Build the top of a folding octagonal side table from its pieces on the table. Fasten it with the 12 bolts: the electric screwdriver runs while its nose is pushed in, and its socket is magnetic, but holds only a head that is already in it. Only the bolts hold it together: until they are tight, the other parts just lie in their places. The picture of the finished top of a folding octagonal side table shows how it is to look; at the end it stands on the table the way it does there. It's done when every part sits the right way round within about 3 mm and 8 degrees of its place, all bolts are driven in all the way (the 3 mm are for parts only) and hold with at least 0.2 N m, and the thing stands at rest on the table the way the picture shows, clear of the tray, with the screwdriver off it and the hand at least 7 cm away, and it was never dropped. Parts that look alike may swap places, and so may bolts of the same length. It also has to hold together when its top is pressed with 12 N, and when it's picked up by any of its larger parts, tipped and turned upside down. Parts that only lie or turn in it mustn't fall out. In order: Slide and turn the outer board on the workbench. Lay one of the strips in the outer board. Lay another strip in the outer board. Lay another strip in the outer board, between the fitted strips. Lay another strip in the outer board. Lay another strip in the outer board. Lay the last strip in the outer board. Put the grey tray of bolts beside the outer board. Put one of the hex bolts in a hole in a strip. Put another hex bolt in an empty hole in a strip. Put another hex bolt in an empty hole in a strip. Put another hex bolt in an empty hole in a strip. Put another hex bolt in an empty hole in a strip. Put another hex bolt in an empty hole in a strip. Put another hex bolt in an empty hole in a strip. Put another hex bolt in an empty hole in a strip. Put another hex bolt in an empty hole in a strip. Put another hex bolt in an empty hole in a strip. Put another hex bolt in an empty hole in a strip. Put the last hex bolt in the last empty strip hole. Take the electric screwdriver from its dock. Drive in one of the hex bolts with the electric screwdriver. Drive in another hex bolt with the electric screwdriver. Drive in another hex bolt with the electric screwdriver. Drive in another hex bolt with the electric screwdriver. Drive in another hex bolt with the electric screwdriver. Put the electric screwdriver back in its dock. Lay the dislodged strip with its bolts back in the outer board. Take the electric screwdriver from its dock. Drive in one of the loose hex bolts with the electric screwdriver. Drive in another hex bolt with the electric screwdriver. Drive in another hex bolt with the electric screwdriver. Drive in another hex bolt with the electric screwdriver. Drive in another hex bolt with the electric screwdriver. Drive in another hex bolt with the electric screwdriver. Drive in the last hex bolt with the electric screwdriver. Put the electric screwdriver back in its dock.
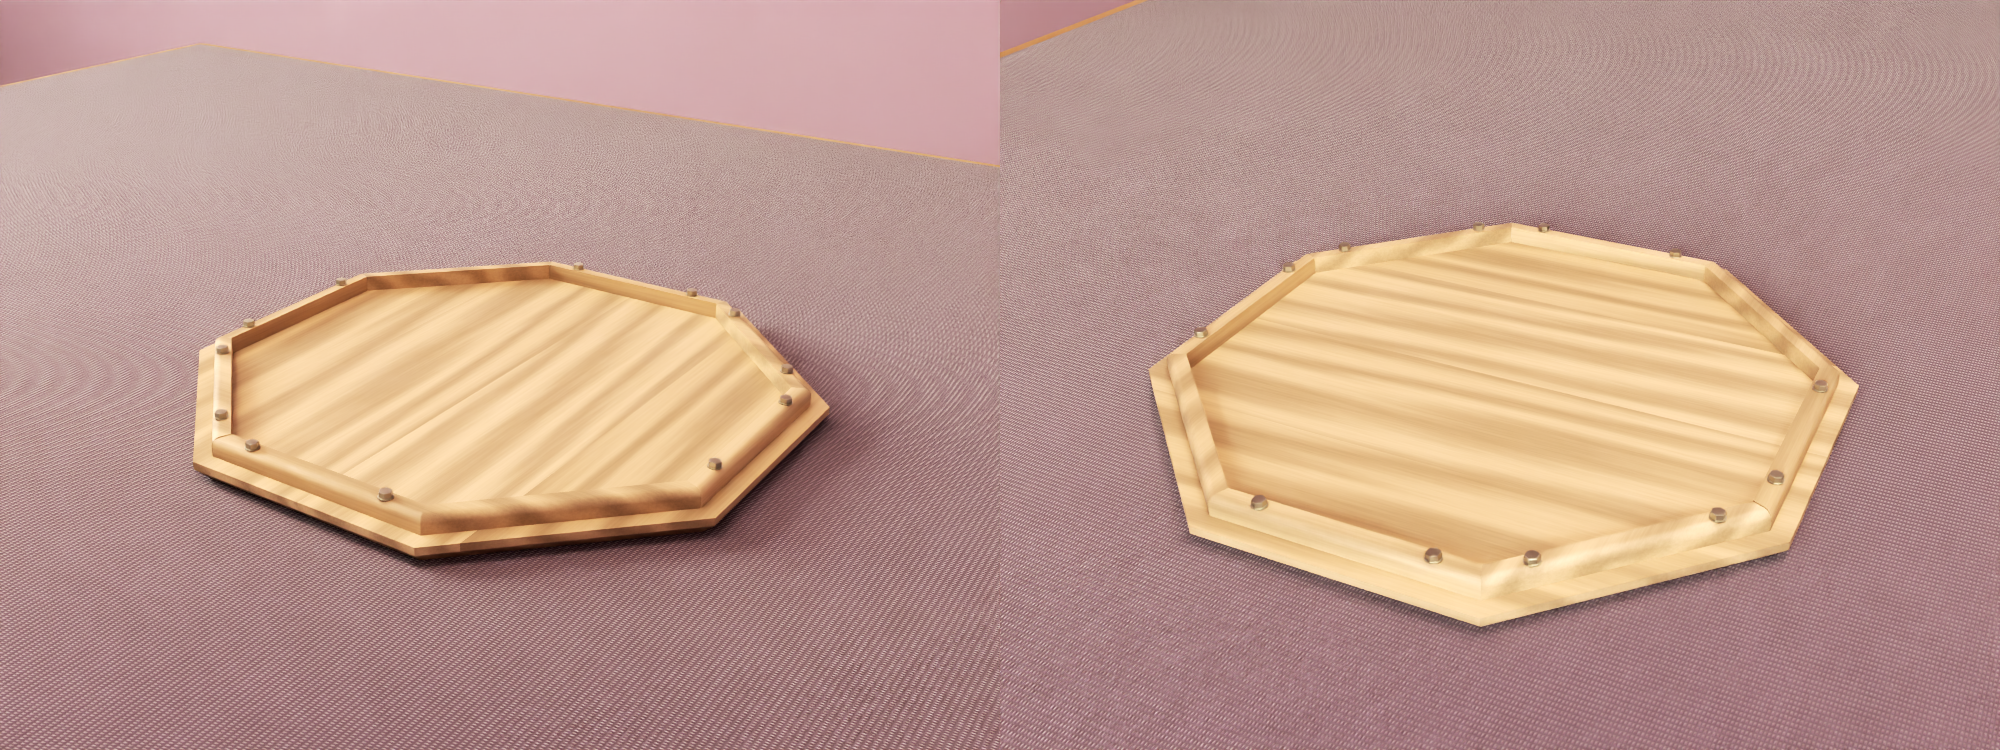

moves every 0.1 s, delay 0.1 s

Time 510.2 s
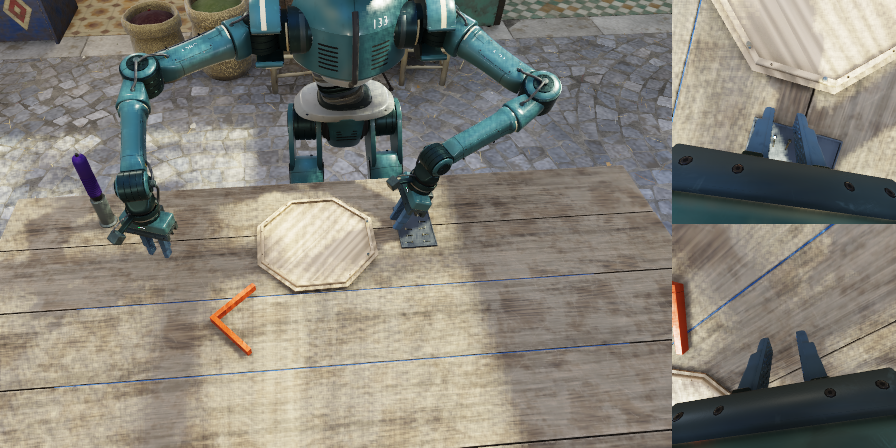C548 R397740444501600500403501524029e388667517 L543750476448585490487504599024e628679526

L521500490490505525500
L517507493492504520500e508524529
L510512496494503513500
L504514499497501506500
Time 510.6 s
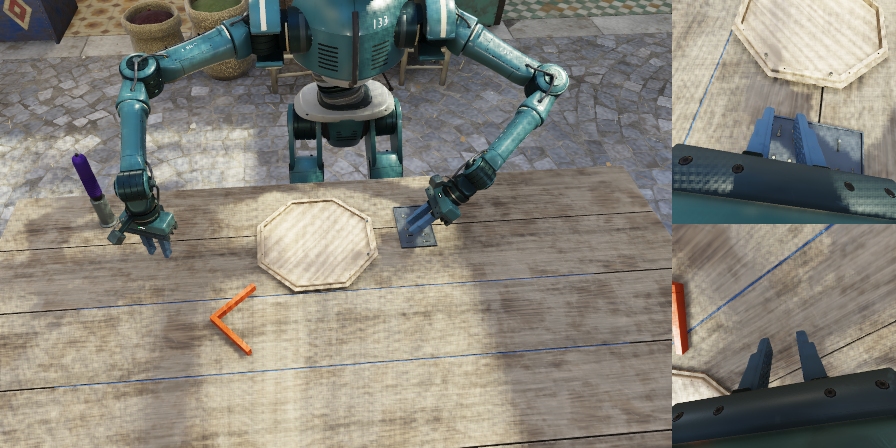C548 R397740444501600500403501524029e388667517 L549751473426566485490512599024e632688538

L500512499
L499508500
L500504500
hold
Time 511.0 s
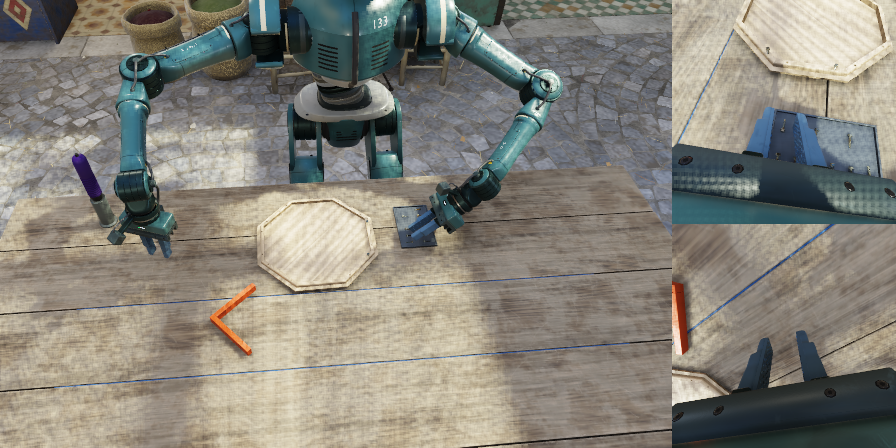C548 R397740444501600500403501524029e388667517 L550756473424563484490513599024e631690539

hold
hold
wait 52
L500502500500501500487
L499506500500502500500
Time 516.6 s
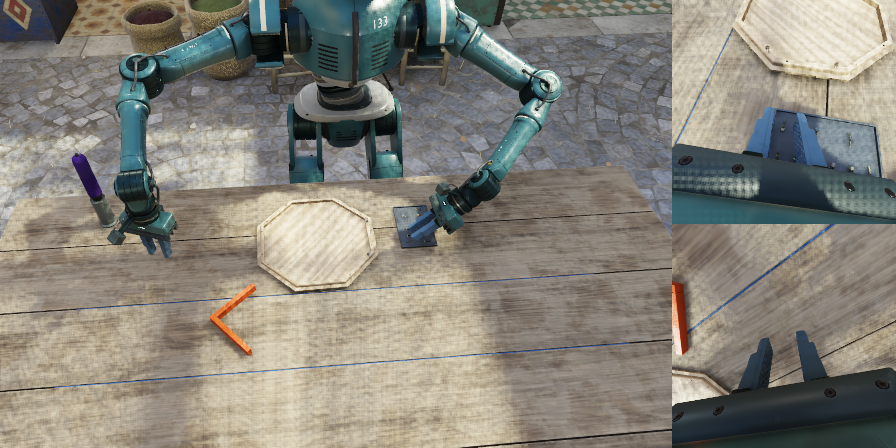C548 R397740444501600500403501524029e388667517 L550756473424563484490513599022e631690538

L499510501500504500500
L499512501500504500500
L500512501500503500500
L499510501
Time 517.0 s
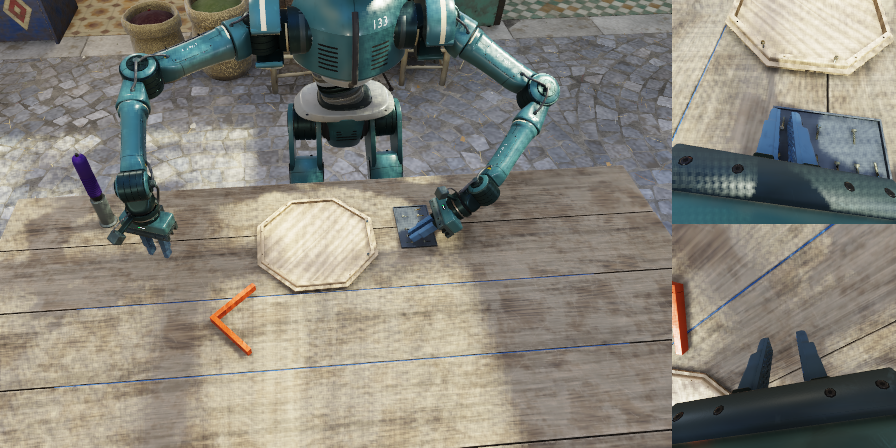C548 R397740444501600500403501524029e388667517 L550760473424563488495513599011e629693537

L500507500
hold
hold
L500501500500500500489
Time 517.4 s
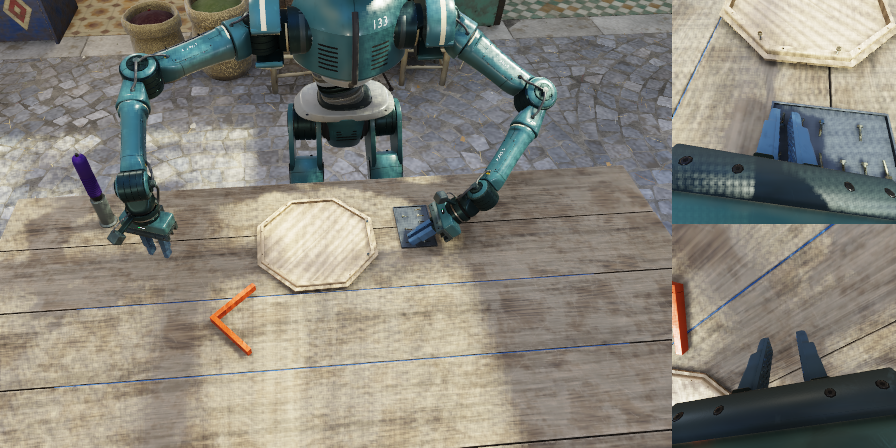C548 R397740444501600500403501524029e388667517 L549762473423563488496513599011e629694537

hold
L500500500
hold
hold
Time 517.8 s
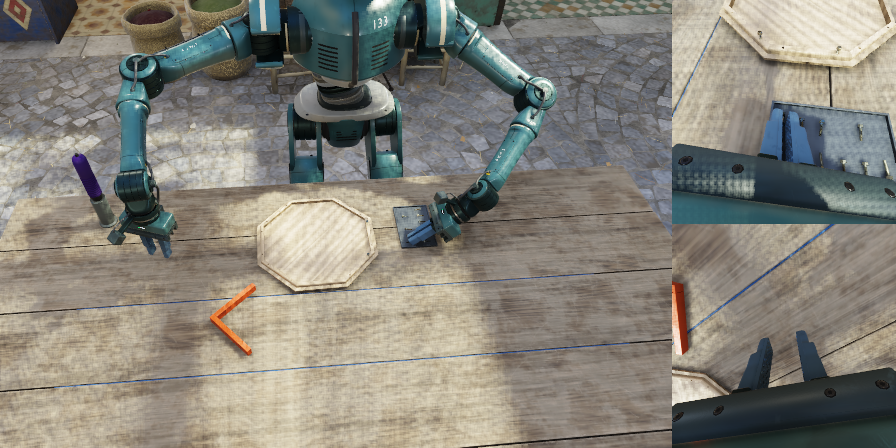C548 R397740444501600500403501524029e388667517 L549762473423563488496513599006e629694537

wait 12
L500499500
L499494500
L497489498498501498500
L492484494494502493500
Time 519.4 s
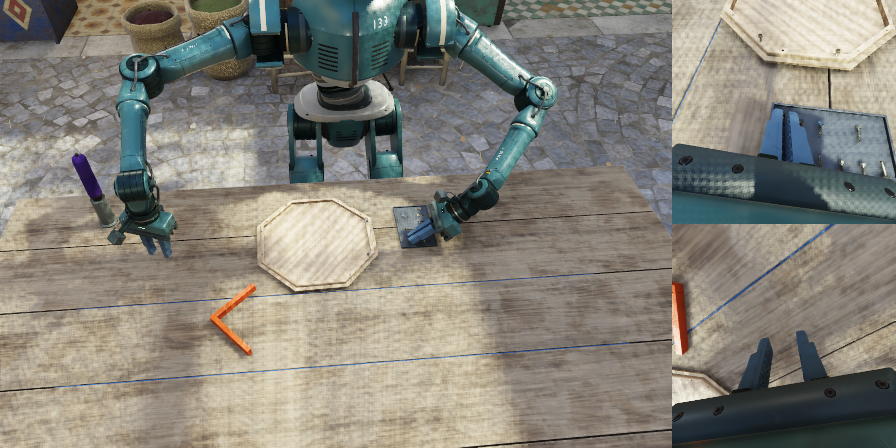C548 R397740444501600500403501524029e388667517 L549760473424564488496514599006e629693537

L485483489490504486500
L476487484486507479500
L470492481483509474500
L467494478481511471500
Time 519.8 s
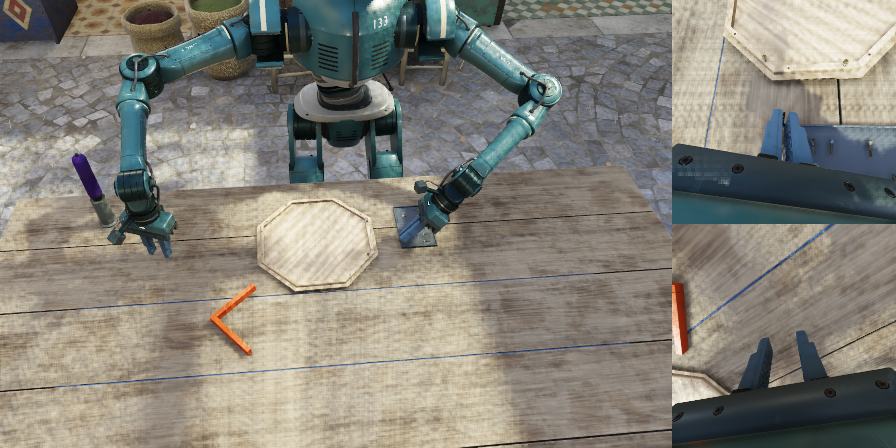C548 R397740444501600500403501524029e388667517 L540755467442579481512531594006e625685525

L467494476482511469500
L468495476484512468500
L469496477486513467500
L469497477489513466500
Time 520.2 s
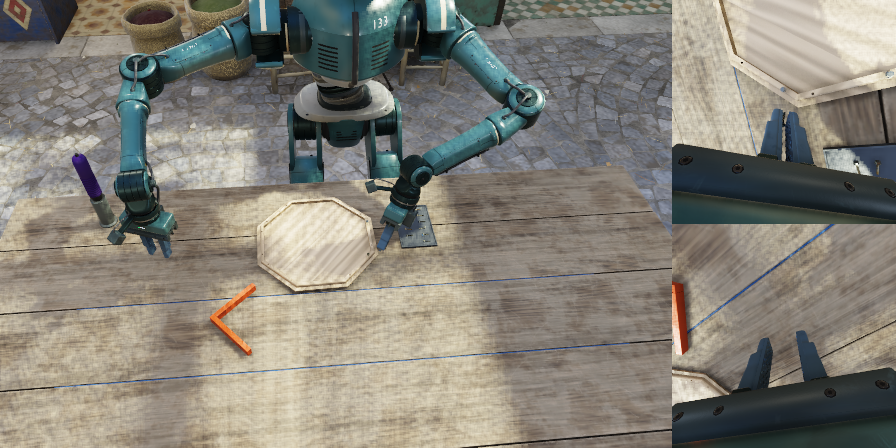C548 R397740444501600500403501524029e388667517 L525752456482593467549537579006e605681505

L469496477491513465500
L469494477494514465500
L470493479496513467500
L474498483498511472500
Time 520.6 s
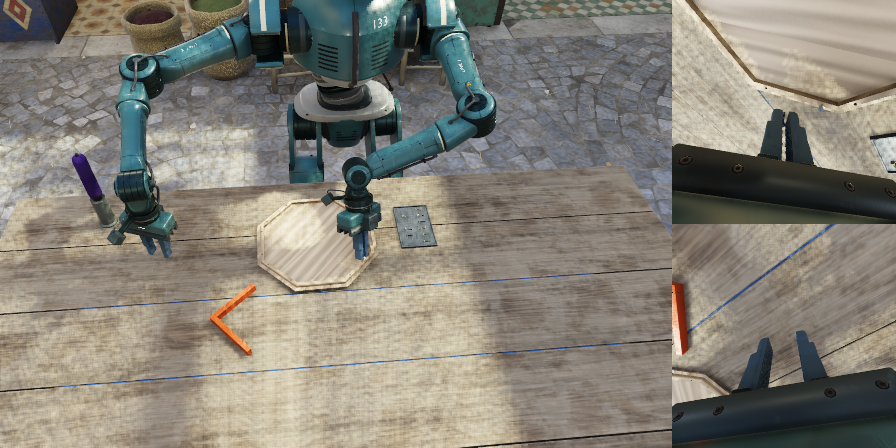C548 R397740444501600500403501524029e388667517 L512750446521589459575512565006e571675494

L479505488499508478500
L489512494499505488500
L496515499
L501513501
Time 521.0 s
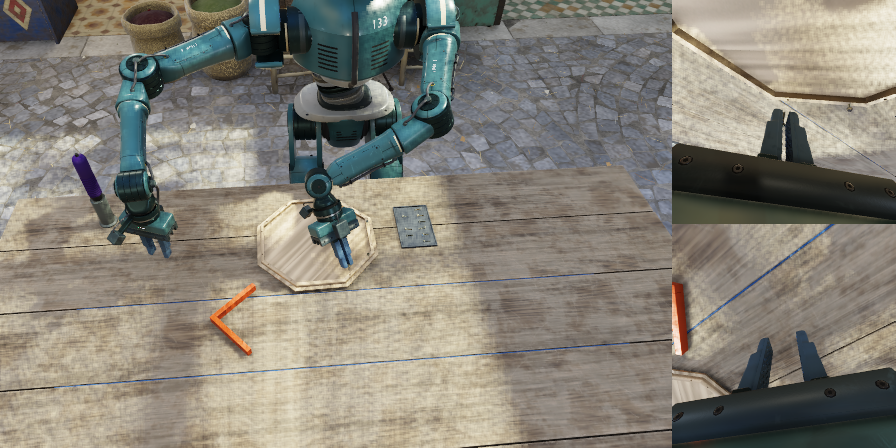C548 R397740444501600500403501524029e388667517 L508754444532584457580500560006e555678495

L500508501
L500504501
hold
hold
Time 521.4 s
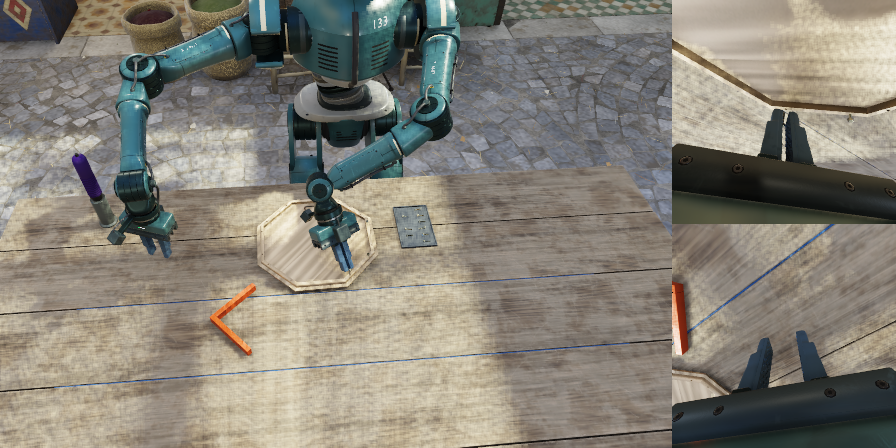C548 R397740444501600500403501524029e388667517 L508756444531585457580501560006e555679495

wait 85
L501501500
L501501499
L501502499
L500502500
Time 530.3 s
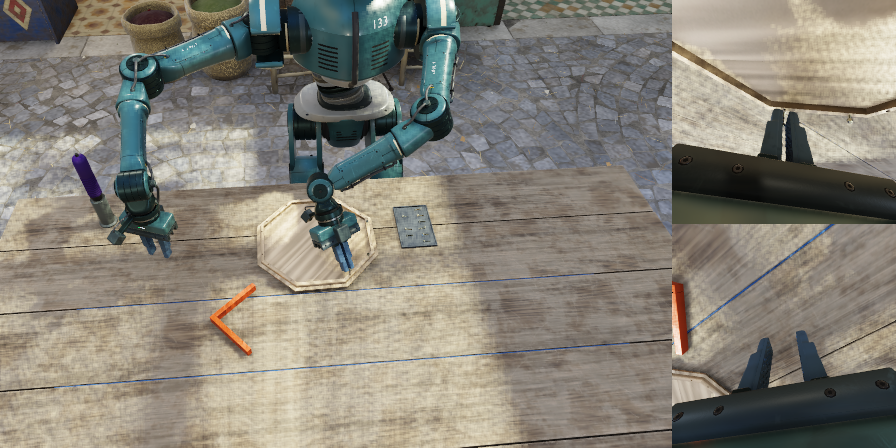C548 R397740444501600500403501524029e388667517 L509756444531585457580501560006e555679495

L500503500
hold
hold
L500501500
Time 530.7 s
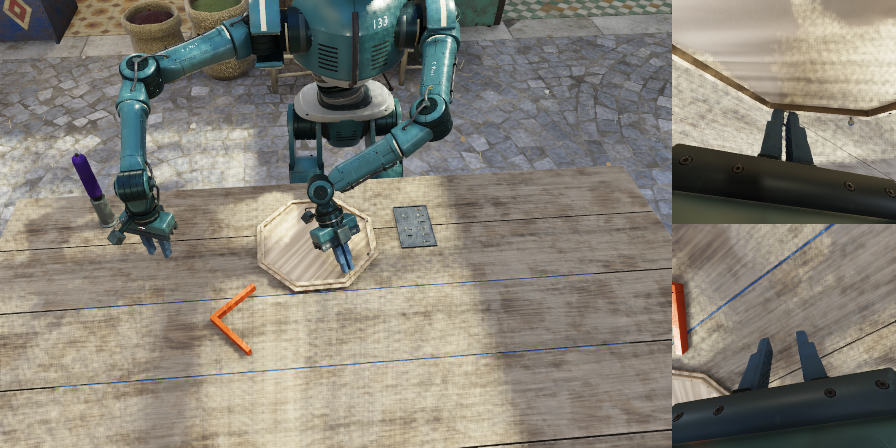C548 R397740444501600500403501524029e388667517 L509757444531585457580501560006e555680495

hold
hold
L500500501
hold
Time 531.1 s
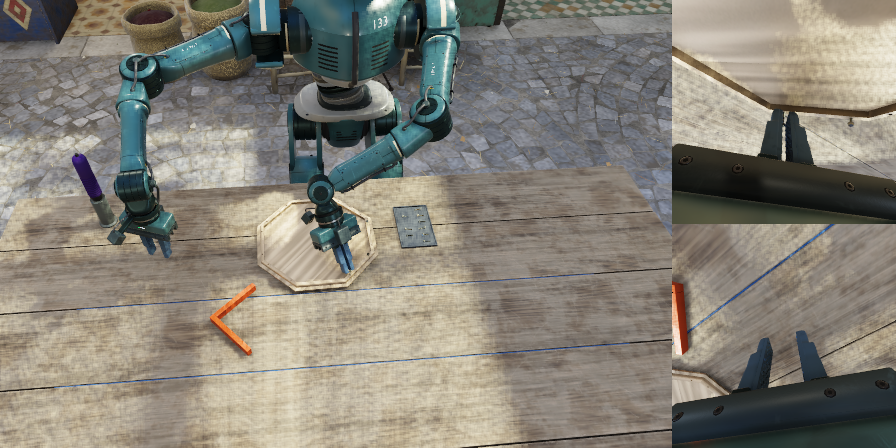C548 R397740444501600500403501524029e388667517 L509757444531585457580501560006e555680495

L500500499
hold
hold
L500500500
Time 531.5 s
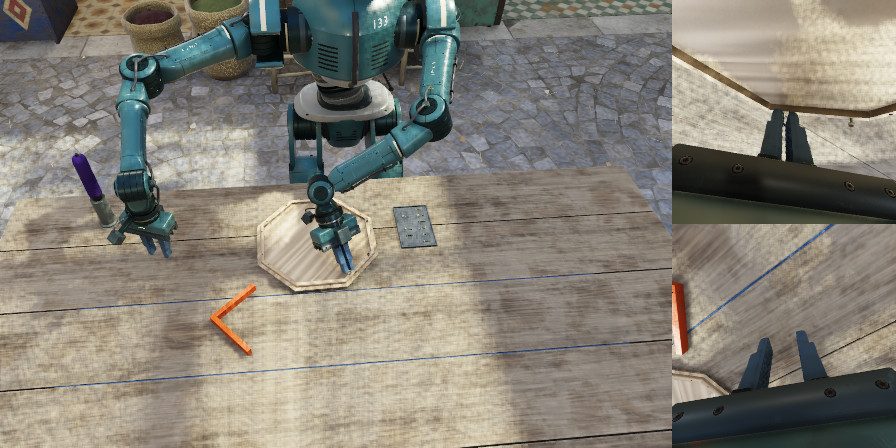C548 R397740444501600500403501524029e388667517 L509757444531585457580501560006e555680496

hold
L500501501
hold
hold
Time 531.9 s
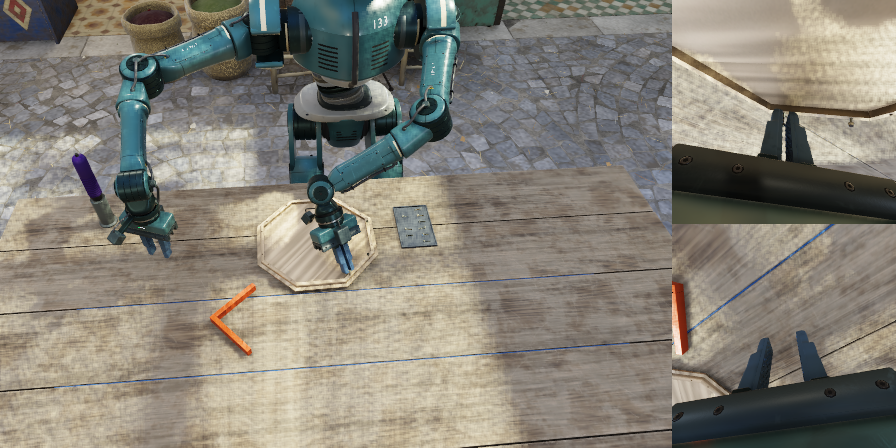C548 R397740444501600500403501524029e388667517 L509757444531585457580501560006e555680496

L500502500
hold
L500502500
L500502500
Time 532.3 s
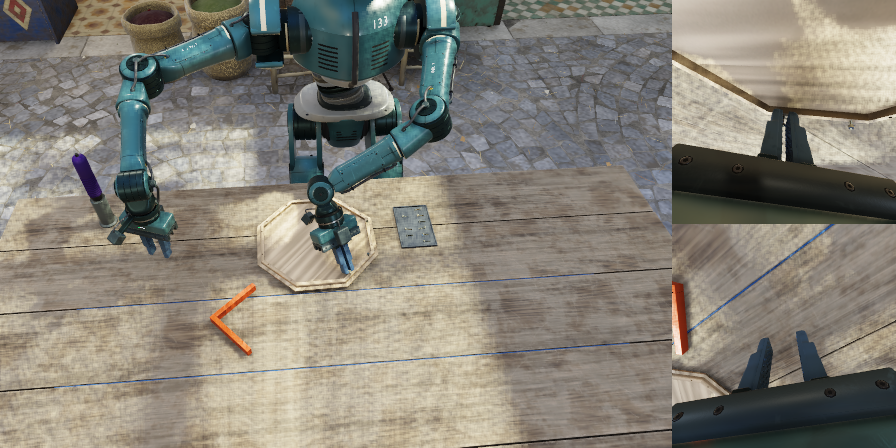C548 R397740444501600500403501524029e388667517 L509758444531585457580501560006e555680496

hold
L501502500
hold
hold
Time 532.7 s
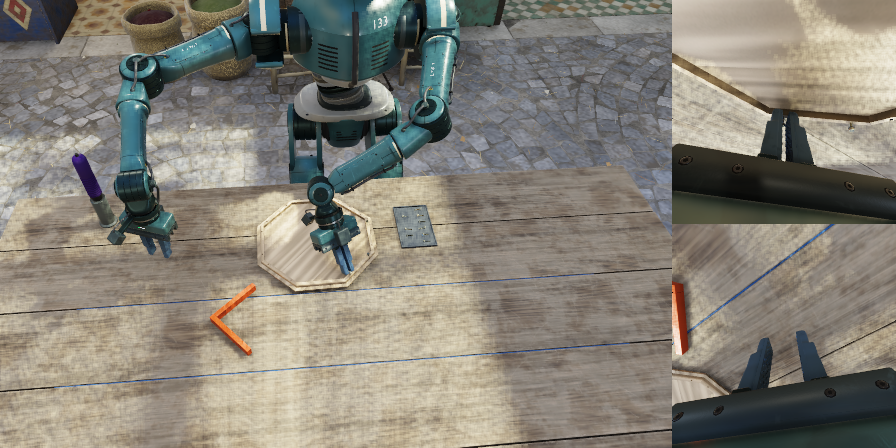C548 R397740444501600500403501524029e388667517 L509759444531585457580501560006e555681496

hold
hold
hold
hold
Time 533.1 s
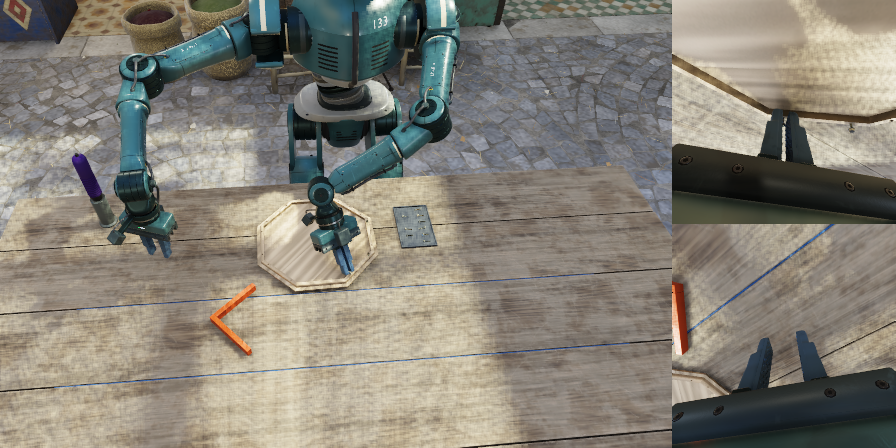C548 R397740444501600500403501524029e388667517 L509759444531585457580501560006e555681496

hold
hold
hold
hold
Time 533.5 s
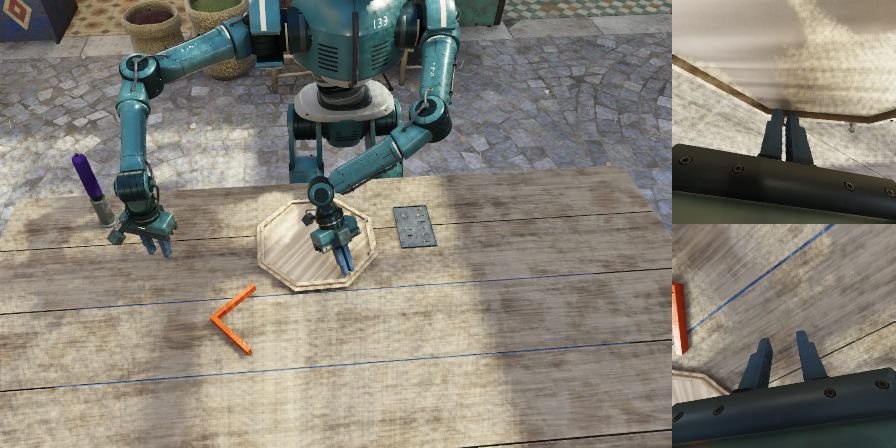C548 R397740444501600500403501524029e388667517 L509759444531585457580501560006e555681496

hold
hold
hold
hold
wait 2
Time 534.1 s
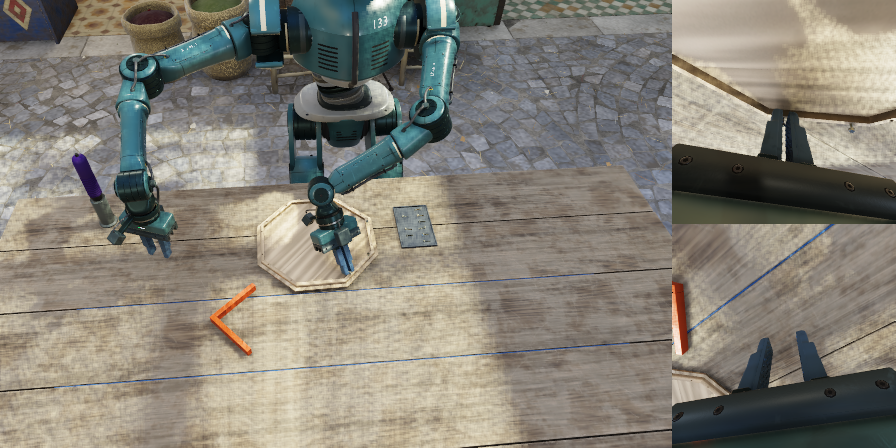C548 R397740444501600500403501524029e388667517 L509759444531585457580501560006e555681496

hold
hold
hold
hold
hold
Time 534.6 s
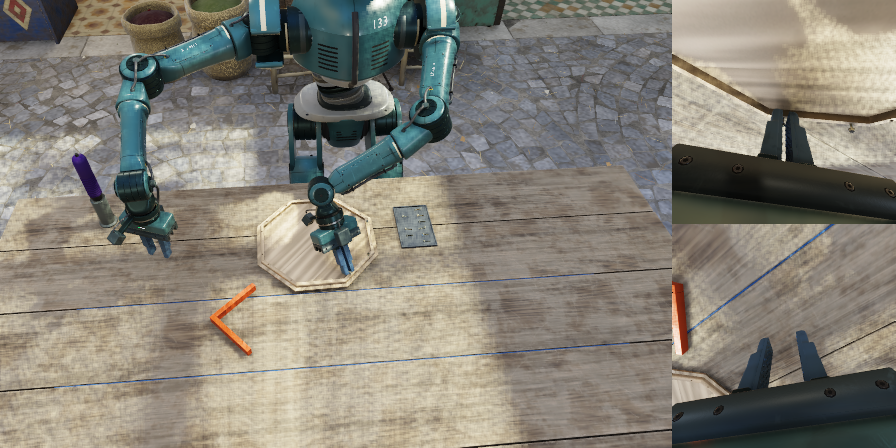C548 R397740444501600500403501524029e388667517 L509759444531585457580501560006e555681496

hold
hold
hold
hold
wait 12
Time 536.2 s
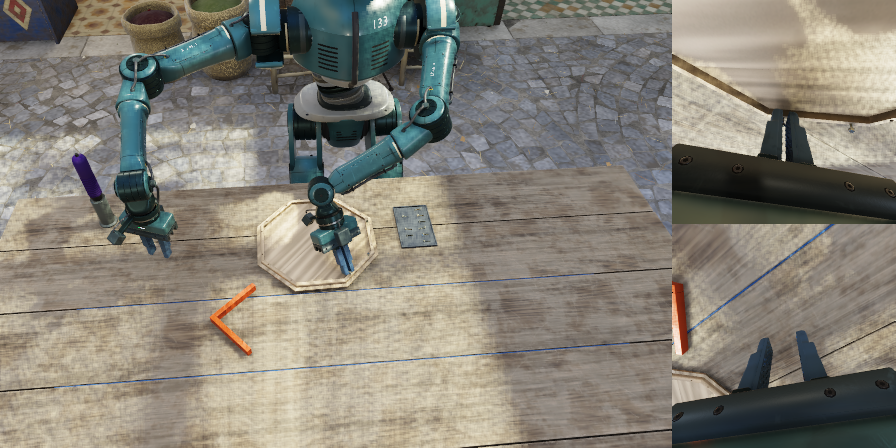C548 R397740444501600500403501524029e388667517 L509759444531585457580501560006e555681496

hold
hold
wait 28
L500500500500500500514
L500500500500500500507
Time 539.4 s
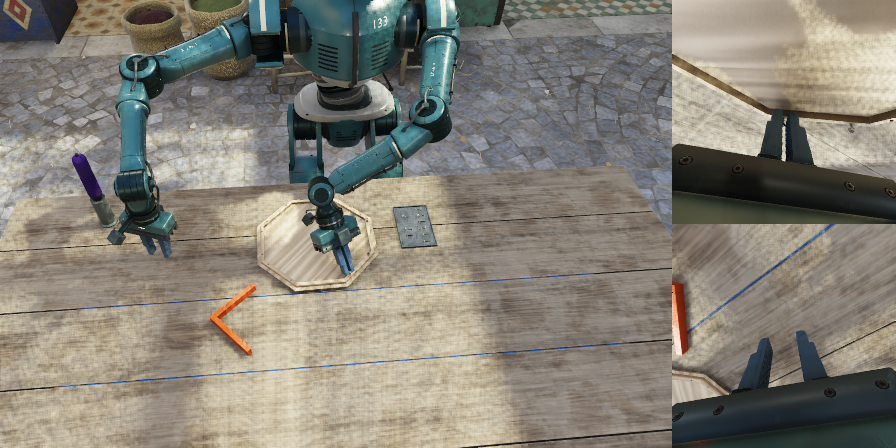C548 R397740444501600500403501524029e388667517 L509759444531585457580501560009e555681496

hold
hold
L499498500
L499494500
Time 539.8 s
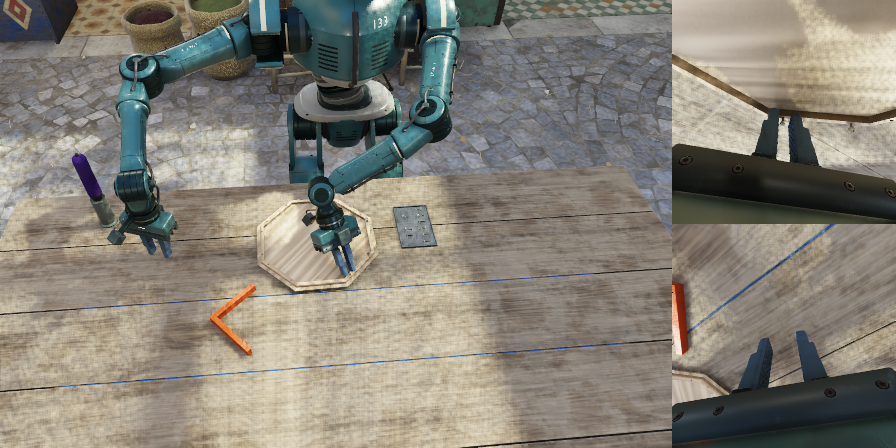C548 R397740444501600500403501524029e388667517 L509758444531585457580501560013e555681496

L500488503501499501500
L503481507501498504500
L510481514503496509500
L520489524505493517500
